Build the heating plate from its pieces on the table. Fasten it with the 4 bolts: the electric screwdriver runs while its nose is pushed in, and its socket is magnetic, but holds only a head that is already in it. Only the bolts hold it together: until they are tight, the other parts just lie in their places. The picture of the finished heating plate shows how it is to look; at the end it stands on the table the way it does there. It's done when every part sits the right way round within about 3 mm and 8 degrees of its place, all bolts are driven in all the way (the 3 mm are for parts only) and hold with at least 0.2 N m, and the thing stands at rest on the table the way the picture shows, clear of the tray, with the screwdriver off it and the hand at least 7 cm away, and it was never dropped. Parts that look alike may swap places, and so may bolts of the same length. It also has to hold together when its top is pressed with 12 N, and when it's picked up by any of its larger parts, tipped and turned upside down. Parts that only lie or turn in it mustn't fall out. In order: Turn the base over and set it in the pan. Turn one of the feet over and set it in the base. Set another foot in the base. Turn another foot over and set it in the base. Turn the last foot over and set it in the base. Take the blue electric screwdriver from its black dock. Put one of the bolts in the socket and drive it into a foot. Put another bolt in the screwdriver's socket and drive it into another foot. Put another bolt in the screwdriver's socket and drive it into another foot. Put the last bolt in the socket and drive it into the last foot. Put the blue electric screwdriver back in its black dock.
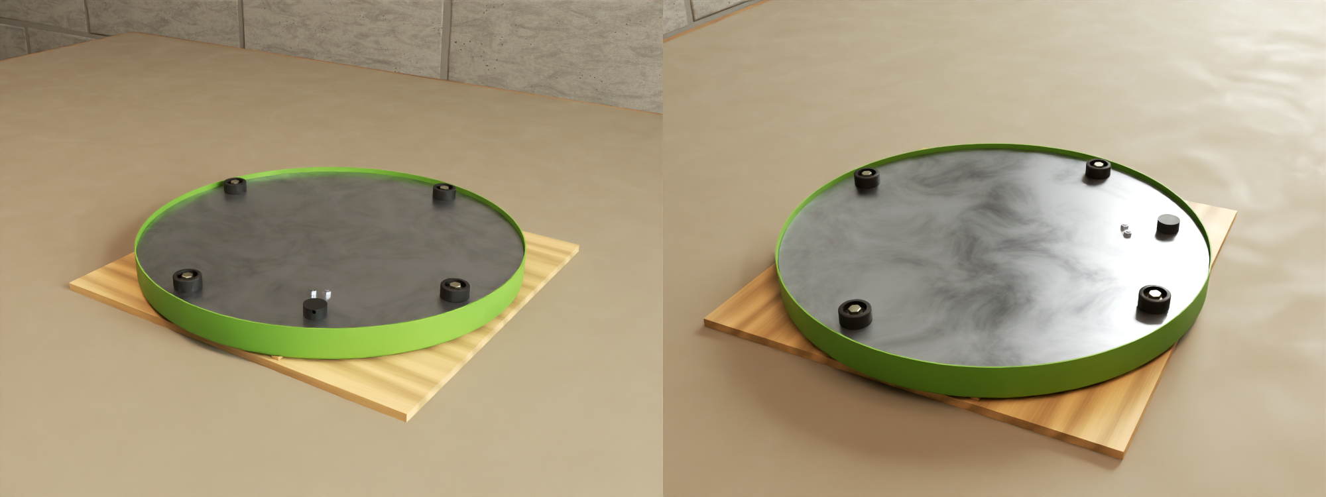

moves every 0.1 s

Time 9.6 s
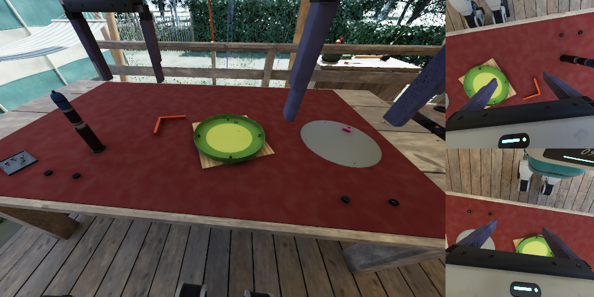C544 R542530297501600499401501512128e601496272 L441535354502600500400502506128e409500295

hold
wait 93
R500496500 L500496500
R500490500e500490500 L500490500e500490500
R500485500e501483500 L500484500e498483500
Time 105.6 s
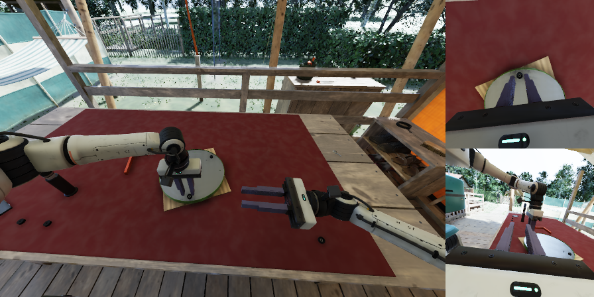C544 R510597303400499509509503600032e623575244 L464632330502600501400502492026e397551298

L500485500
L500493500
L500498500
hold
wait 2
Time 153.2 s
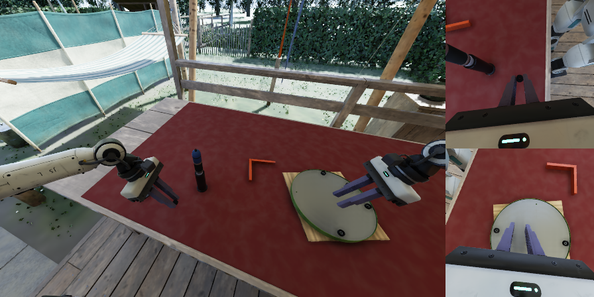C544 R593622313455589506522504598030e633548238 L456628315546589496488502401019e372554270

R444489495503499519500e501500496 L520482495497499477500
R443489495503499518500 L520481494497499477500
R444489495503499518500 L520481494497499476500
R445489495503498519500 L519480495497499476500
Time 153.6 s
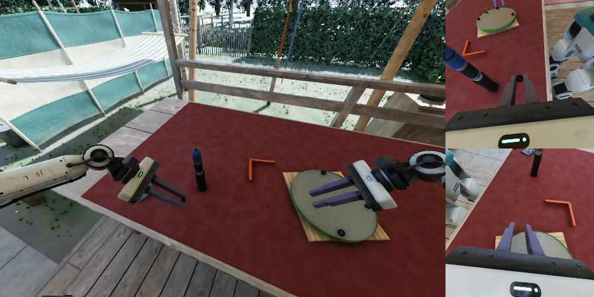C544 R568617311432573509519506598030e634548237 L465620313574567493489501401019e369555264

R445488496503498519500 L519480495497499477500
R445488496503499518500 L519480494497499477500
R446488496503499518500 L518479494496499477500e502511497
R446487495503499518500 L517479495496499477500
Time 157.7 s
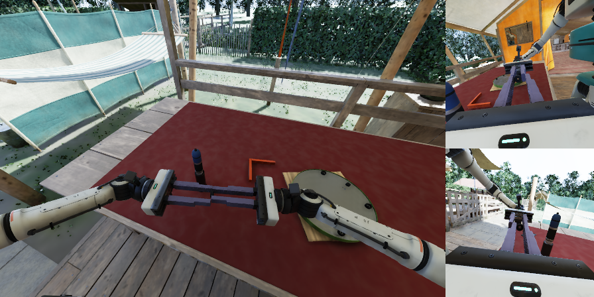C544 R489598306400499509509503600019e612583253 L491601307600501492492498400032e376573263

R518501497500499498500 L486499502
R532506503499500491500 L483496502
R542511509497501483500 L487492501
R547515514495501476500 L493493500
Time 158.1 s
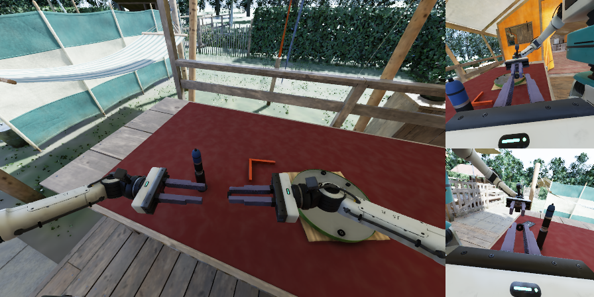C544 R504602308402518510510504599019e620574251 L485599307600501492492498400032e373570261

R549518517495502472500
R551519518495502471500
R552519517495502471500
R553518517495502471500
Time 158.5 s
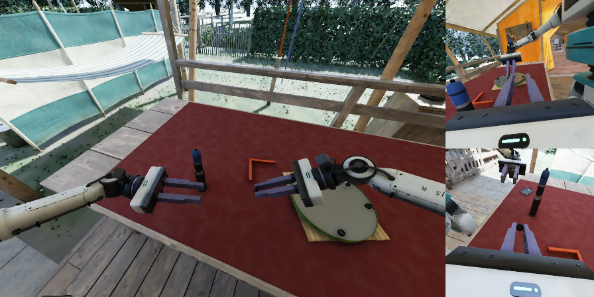C544 R527611316419558510516505599019e627554254 L485599308600501492492498400032e373570261

R553518517495502471500e500471512
R553518517495503470500
R553517517495503470500
R554516517494502470500
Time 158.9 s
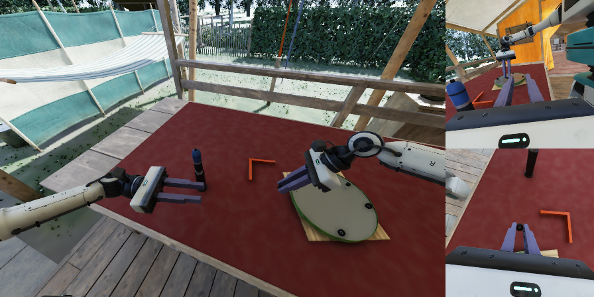C544 R551619324453588507522504597019e626543259 L485598308600501492492498400032e373569261

R554515516494502471500
R554514515495502471500
R552514514495502472500e482489525
R537520510496501479500
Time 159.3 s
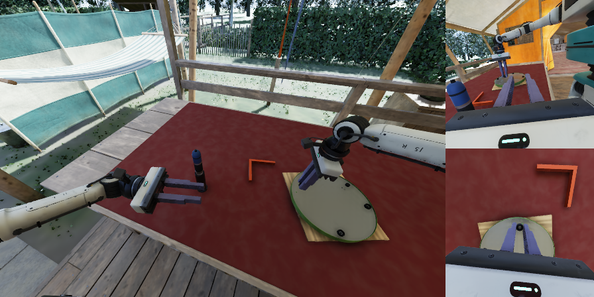C544 R575627331493600501527501596019e620540269 L485600308600501492492498400032e373571261

R519528505498500489500
R506529501500500495500
R500521501
R498512500
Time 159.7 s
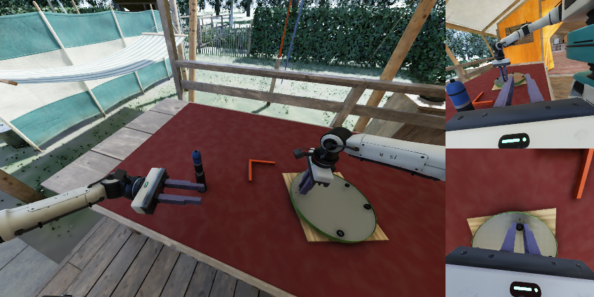C544 R578638332500600500528500596019e616543274 L485600308600501492492498400032e374570261

hold
R500501499
hold
hold
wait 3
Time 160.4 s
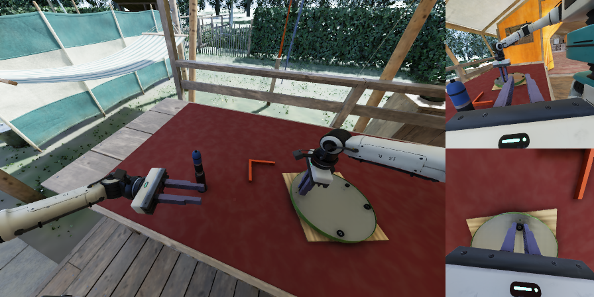C544 R578639331500600500528500596019e616544274 L485600308600501492492498400032e373570261

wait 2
R499500500
R495503501
R490507502
R490508502
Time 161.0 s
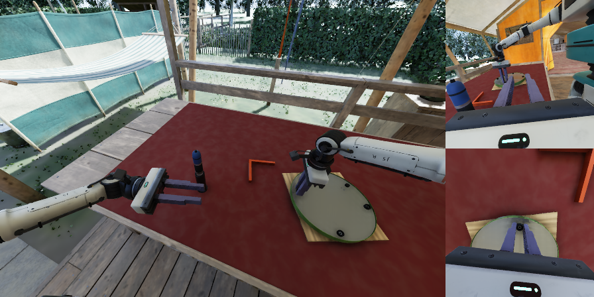C544 R575641332500600500528500596019e615545275 L485600308600501492492498400032e374570261

R494508501500500500515
R498505501500500500507
hold
hold
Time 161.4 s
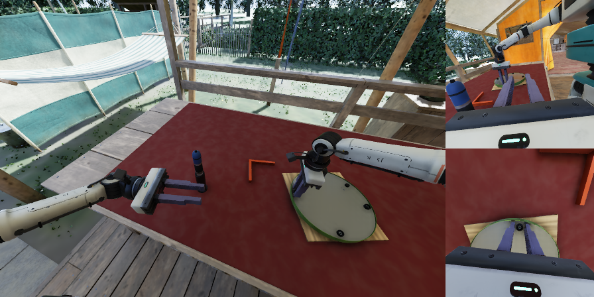C544 R574642332500600500528500596034e613546276 L485600308600501492492498400032e374570261

hold
hold
hold
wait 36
R500498500 L498501501500500501540
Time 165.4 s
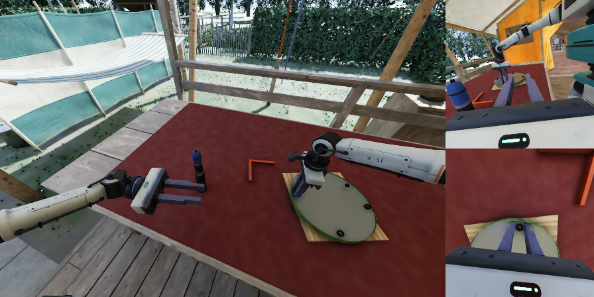C544 R574642332500600500528500596026e613546276 L485600308600501492492498400032e373570261

R500490499 L490504505500499506540
R498480499500498500534 L480509509499498513540
R489474500503489499500 L469514514499498522540
R480473500506479497500 L459518519499498528540
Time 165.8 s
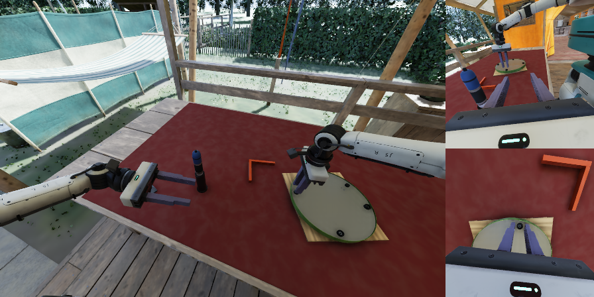C544 R571633332501600503516497599036e615542275 L474605313596526495496495400070e370562260

R473480500508472496500 L453520521499497531530
R468489500509467496500 L452521521499496532500
R466493500509466496500 L451519522499496532500
R466492501509466496500e493493507 L449518522499496532500
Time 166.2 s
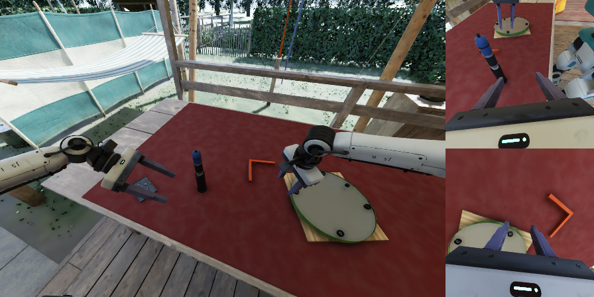C544 R559629332502598518466484593060e613540277 L451614322573568499504494400090e367552261

R465492500509466496500 L447518522499496532500
R464492499510465496500 L447517521499497532500
R464493499510466496500 L447517520498497533500
R464491499510466496500 L447515520498496533500
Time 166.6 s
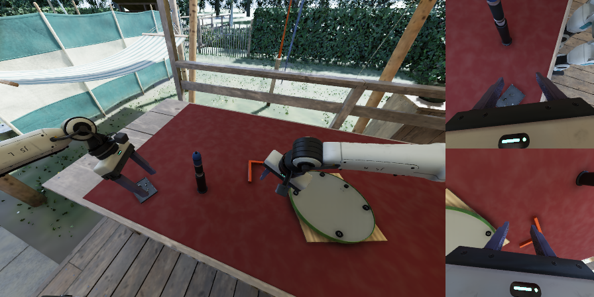C544 R544627332495594532423476559060e610539280 L427622332533595500513496401090e369550267

R463492498509466495500 L447514521499496533500
R463492499509466495500e490493509 L448514520499497532500
R463491499509466496500 L454519517499498528500
R463491498510466496500 L464525512499498522500
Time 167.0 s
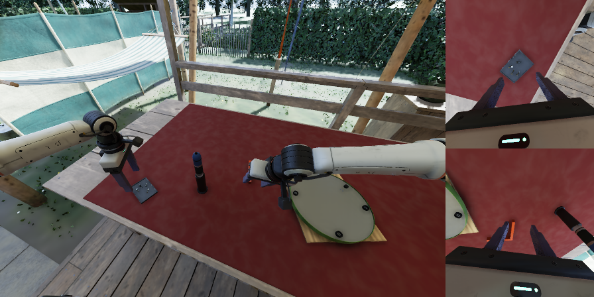C544 R529623333483590540403478508060e606537283 L404629340489599499519502402090e375552277

R463492497510466496500 L480527506499499513500
R463491497509465496500 L494524501
R463491496509465496500 L501516499500501501500
R463492495510466496500e485489508
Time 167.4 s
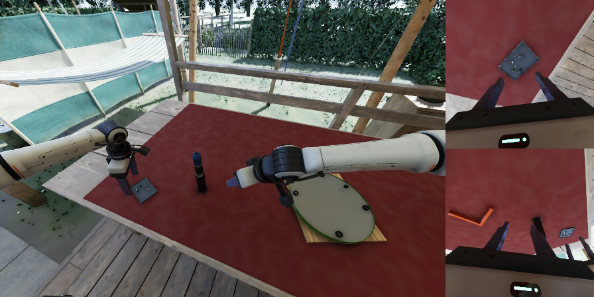C544 R512619333467586539412487454060e601534287 L401637341481598499519503402090e379555280

R462493497510466496500 Le498502500
R461494500509468496500
R462498507506477497500
R465505512503487498500
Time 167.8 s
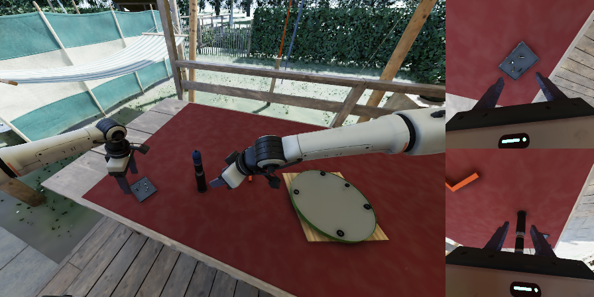C544 R494616336457584533438498422060e590527292 L401635341481598499519503402090e378553280

R472506515502494500500 L500501500
R480506513
R490503507
R497500502
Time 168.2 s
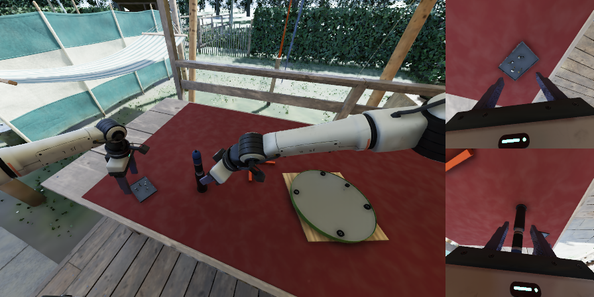C544 R487618340455583532440499420060e582530296 L401635341482598499519502402090e378553280

hold
hold
hold
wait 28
R495500504
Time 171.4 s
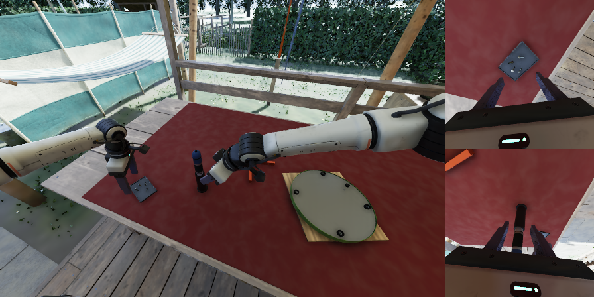C544 R487617341455583533440499420060e582530296 L401635341482598499519502402090e378553280

R490500508
R486501509
R484500510
R483500511
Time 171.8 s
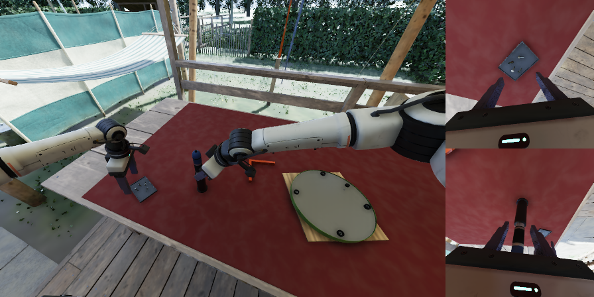C544 R480617345455583532440499420060e576531297 L401635341481598499519502402090e378553280

R483500511
R484500510
R486500509
R491499506
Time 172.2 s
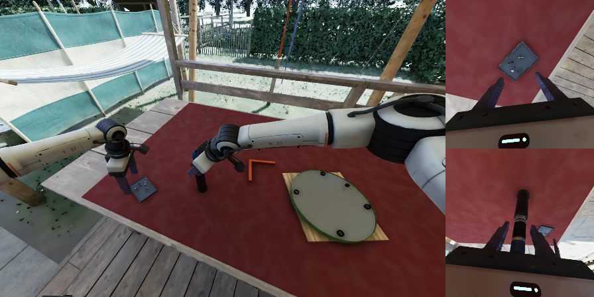C544 R474618349455583532440499420060e568533299 L401635341482598499519502402090e378553280

hold
hold
R501500500500500500460
R501501500500500500460
R500500500500500500460
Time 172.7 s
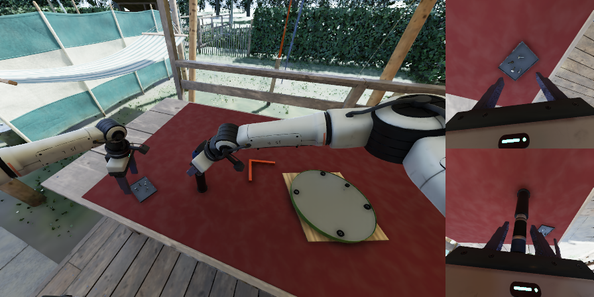C544 R473618349455583532440499420060e568533299 L401635341482598499519502402090e378553280

R500500500
R500500500500500500460
R500500500500500500469
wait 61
L500500500500499500460
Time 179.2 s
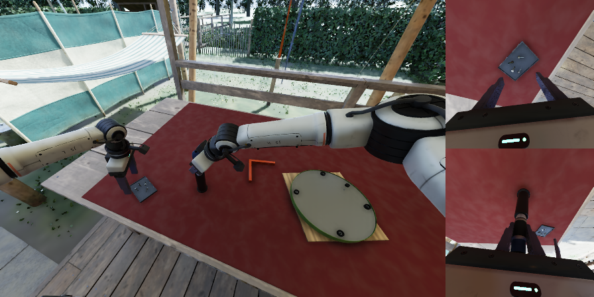C544 R473617349455583532440499420031e568533299 L401635341482598499519502402090e378553280

R500492500 L502499499501492500460
R500481500 L505498498502484499460
R500468500 L508496497502476498460
R500462500500500500500 L509495497503469497460
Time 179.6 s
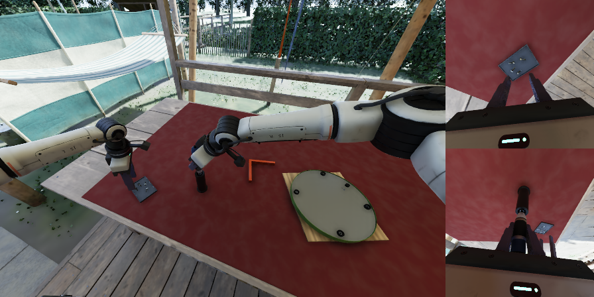C544 R473610349455583532440499420031e569529299 L404634340483599497541504409050e378553280

R500461500e503477496 L510496497503467497500
R500461500 L510496496503467497500
R500461500 L509495496503466498500
R501462500500501500500 L510496496503466498500
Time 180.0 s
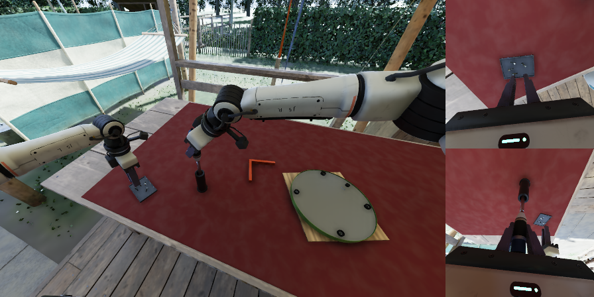C544 R474593349456584532440499420031e570520297 L409632338489599495581506442022e378554279

R511470496500509500500 L510497497503467497500
R526479490500520500500 L509498497503467497500
R538490484500530500500 L509507497503470497500
R545499481500535500500 L509519498503474498500
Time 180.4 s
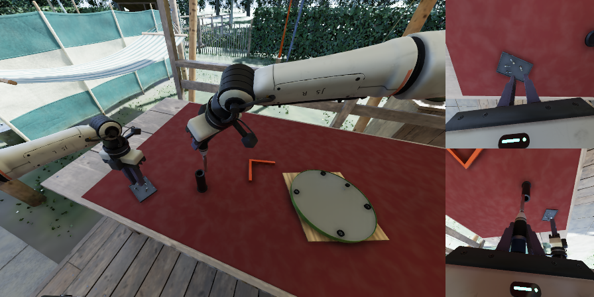C544 R482583346463583542424499435031e575508292 L413632337495600496598504482022e376555277

R548504479500537500500 L505525499502484499500
R550505478499538500500 L502523500501494500500
R548507477499538499500e493484493 L500513500500499500500
R544510476499537499500 L500504499
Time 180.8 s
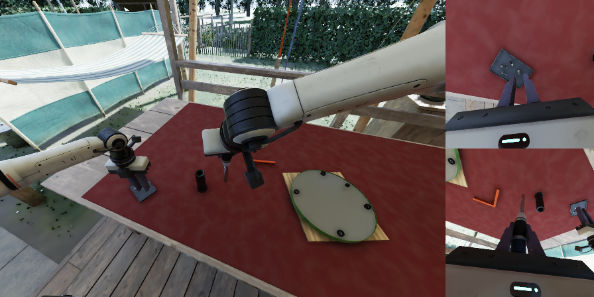C544 R506585333495583556400499492031e576499287 L415641337497600497600503503022e377558277

R524514480500526499500
R502516487500512499500 L500500500
R494512493499504499500
R496504498
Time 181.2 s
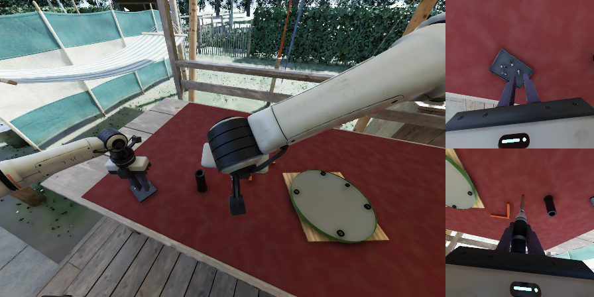C544 R511591327509583555401499517031e569499289 L416642337497600497600503502022e377558277

hold
hold
hold
hold
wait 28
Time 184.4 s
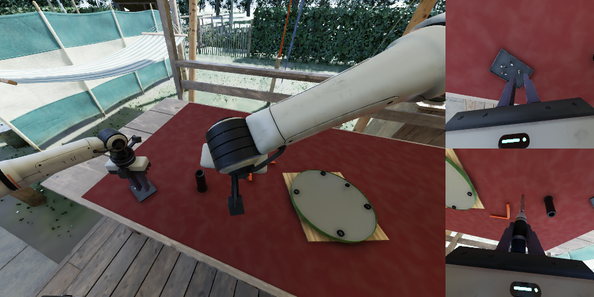C544 R511591326509583555401499517031e569499289 L416642337497600497600503502022e377558277

L500503500500499500490
L499509500e501499501
L499512500500499500500
L500511501
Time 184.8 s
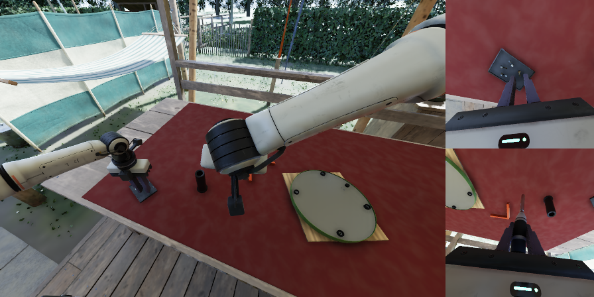C544 R511591326509583555401499517031e569500289 L415646337497600497600503504022e378559277

L500510500
L500508500
L500506500
hold
